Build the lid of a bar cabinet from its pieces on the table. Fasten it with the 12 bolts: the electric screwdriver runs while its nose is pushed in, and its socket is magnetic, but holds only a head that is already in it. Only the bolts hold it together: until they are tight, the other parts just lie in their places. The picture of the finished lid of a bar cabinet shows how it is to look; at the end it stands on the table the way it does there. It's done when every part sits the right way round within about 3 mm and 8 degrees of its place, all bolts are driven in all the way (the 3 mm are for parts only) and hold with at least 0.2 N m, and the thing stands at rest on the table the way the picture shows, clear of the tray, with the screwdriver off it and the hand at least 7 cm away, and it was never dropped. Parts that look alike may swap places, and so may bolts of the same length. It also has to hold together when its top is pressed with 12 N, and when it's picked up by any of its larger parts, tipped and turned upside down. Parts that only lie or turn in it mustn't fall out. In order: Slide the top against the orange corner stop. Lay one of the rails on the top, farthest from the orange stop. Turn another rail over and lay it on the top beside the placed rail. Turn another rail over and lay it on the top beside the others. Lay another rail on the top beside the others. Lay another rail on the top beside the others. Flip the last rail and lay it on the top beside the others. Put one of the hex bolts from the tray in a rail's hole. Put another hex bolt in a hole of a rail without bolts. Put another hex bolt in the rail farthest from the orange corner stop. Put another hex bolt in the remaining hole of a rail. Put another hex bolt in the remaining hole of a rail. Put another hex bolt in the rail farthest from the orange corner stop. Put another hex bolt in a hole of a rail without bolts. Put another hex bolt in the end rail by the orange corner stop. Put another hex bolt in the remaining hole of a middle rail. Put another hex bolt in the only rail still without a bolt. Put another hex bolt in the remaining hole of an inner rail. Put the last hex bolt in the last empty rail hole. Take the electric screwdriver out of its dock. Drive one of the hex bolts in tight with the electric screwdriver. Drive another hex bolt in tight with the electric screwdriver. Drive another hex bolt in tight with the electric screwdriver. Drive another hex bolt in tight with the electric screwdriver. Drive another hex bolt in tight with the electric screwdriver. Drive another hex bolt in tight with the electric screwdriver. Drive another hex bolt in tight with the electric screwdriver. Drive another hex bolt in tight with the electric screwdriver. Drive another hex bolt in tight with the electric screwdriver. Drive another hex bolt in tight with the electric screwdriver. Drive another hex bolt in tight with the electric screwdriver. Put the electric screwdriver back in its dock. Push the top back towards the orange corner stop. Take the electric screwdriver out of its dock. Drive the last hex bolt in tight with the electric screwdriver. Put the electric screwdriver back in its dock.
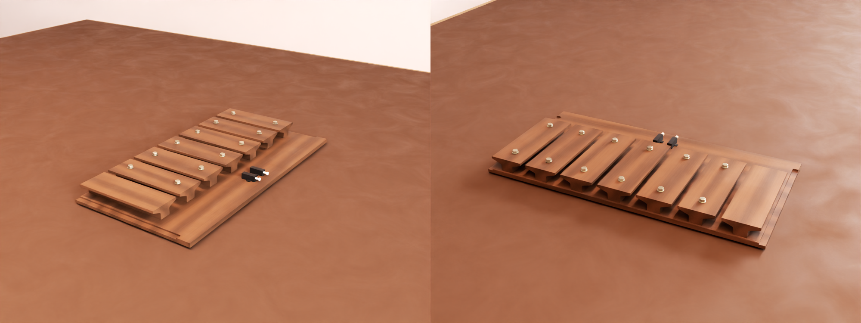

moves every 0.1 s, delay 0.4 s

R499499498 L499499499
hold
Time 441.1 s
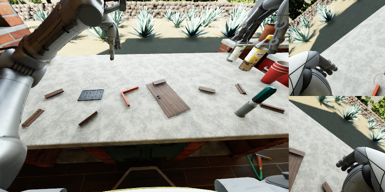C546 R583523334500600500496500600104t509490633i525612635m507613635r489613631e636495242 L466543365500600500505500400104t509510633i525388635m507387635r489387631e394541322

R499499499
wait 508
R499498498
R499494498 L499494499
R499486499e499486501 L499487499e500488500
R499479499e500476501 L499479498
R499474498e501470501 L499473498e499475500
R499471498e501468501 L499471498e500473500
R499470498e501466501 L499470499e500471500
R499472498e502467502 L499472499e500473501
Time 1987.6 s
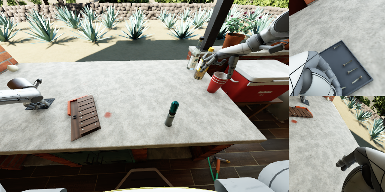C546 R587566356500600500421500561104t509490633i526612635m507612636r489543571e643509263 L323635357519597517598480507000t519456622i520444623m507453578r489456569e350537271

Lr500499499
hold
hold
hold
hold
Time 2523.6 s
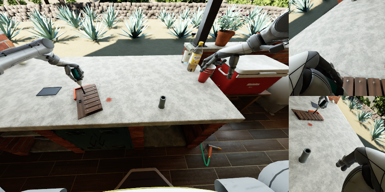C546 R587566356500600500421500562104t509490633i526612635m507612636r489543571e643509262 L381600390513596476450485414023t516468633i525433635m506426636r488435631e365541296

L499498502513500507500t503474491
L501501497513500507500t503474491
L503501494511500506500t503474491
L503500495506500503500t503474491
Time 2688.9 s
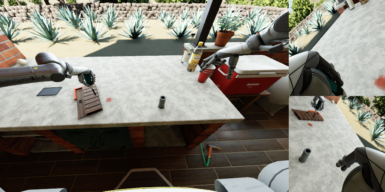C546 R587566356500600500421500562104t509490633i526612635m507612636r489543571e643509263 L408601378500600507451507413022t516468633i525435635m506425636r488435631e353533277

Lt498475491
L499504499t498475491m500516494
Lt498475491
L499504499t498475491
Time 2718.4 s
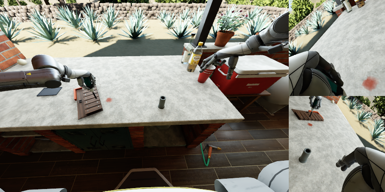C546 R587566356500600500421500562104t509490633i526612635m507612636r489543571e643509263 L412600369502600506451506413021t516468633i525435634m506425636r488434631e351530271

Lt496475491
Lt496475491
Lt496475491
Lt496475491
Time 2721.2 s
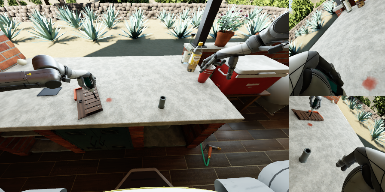C546 R587566356500600500421500562104t509490633i526612635m507612636r489543571e643509263 L412600369502600506451506413022t516468633i525435635m507425636r488434631e352531272

Lt495475491
Lt495475491
Lt495475491
Lt495475491
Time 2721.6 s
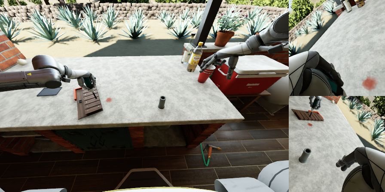C546 R587566356500600500421500562104t509490633i526612635m507612636r489543571e643509263 L412600369502600506451506413022t516468633i525435635m507425636r488434631e352531272

Lt495475491
Lt495475491
Lt495475491
Lt495475491
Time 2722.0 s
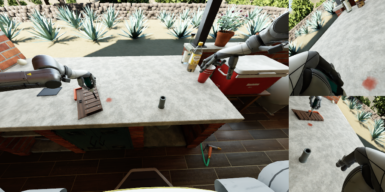C546 R587566356500600500421500562104t509490633i526612635m507612636r489543571e643509263 L412600369502600506451506413022t516468633i525435635m507425636r488434631e352531272

Lt495475491
Lt495475491
Lt495475491
Lt495475491
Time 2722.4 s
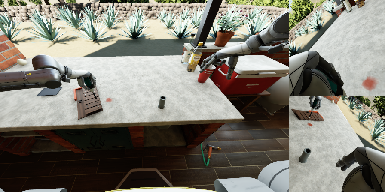C546 R587566356500600500421500562104t509490633i526612635m507612636r489543571e643509263 L412600369502600506451506413022t516468633i525435635m507425636r488434631e352531272

L499502499t495475491
Lt495475491
L499503499t495475491
L500503499t495475491
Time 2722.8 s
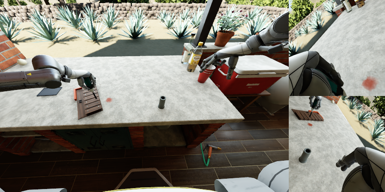C546 R587566356500600500421500562104t509490633i526612635m507612636r489543571e643509263 L412600369502600506451506413022t516468633i525435635m507425636r488434631e352531272

Lt495475491m499517494
Lt495475491
L500503499t495475491
Lt495475491
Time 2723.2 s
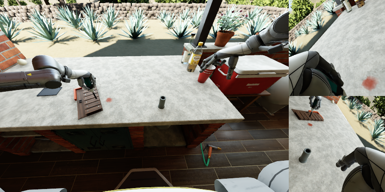C546 R587566356500600500421500562104t509490633i526612635m507612636r489543571e643509263 L412601369502600507451506413022t516468633i525435635m507425636r488435631e351531272

L499503499t495475491
Lt495475491
Lt495475491
Lt495475491
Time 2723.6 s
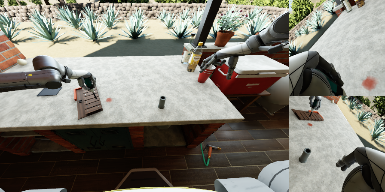C546 R587566356500600500421500562104t509490633i526612635m507612636r489543571e643509263 L412601369501600507451506413022t516468633i525435635m507425636r488435631e351531272

L499502499t495475491
Lt495475491
Lt495475491
Lt495475491
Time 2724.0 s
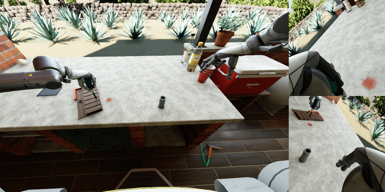C546 R587566356500600500421500562104t509490633i526612635m507612636r489543571e643509263 L412601369501600507451506413022t516468633i525435635m507425636r488435631e351531272

Lt495475491
Lt495475491
L500503499t495475491
Lt495475491
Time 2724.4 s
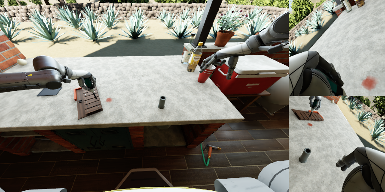C546 R587566356500600500421500562104t509490633i526612635m507612636r489543571e643509263 L412601369502600507451506413022t516468633i525435635m507425636r488435631e351531272

Lt495475491
Lt495475491
L499503499t495475491
Lt495475491
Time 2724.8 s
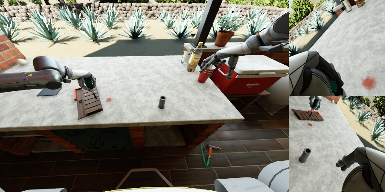C546 R587566356500600500421500561104t509490633i526612635m507612636r489543571e643509263 L412601369502600507451506413022t516468633i525435635m507425636r488435631e351531272

Lt495475491
L499503499t495475491
Lt495475491
L499503499t495475491
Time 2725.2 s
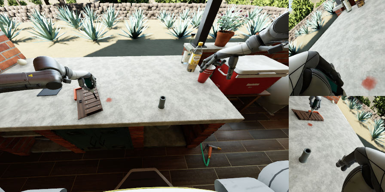C546 R587566356500600500421500562104t509490633i526612635m507612636r489543571e643509263 L412602369502600507451506413022t516468633i525435635m507425636r488435631e351531272

Lt495475491
L499503499t495475491
Lt495475491
L499503499t495475491
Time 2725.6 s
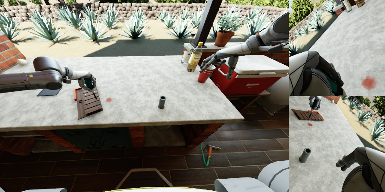C546 R587566356500600500421500562104t509490633i526612635m507612636r489543571e643509263 L412602369502600507451506413022t516468633i525435635m507425636r488435631e351531272

Lt495476491
L499504499t495476491i499506498m499518493
Lt495476491i499505498
Lt495476491
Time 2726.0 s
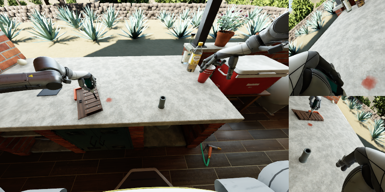C546 R587566356500600500421500562104t509490633i526612635m507612636r489543571e643509263 L412602369502600507451506413021t516467633i525435635m507425636r488435630e351531272

Lt495476491i499504499
L500504499500500500500t495476491
Lt495476491
Lt495476492
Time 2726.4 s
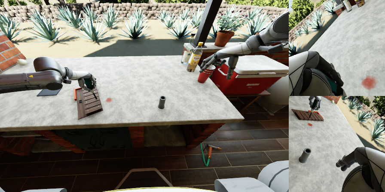C546 R587566356500600500421500562104t509490633i526612635m507612636r489543571e643509263 L412602369502600507451507413021t516468633i525436634m506425636r488435631e351532272

Lt495476492
Lt495476491
Lt495475491
Lt495475492
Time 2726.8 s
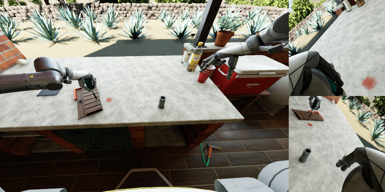C546 R587566356500600500421500562104t509490633i526612635m507612636r489543571e643509263 L412602369501600507451507413021t516468633i525435635m506425636r488435631e351532272

Lt495476492
Lt495476491
Lt495475491
Lt495475491
Lt495476491
Lt495476491
Lt495476491
Lt495476492
Lt495476492
L499503498t495476492
L499501498t495476491
L499498498501500500500t495475491m500517494
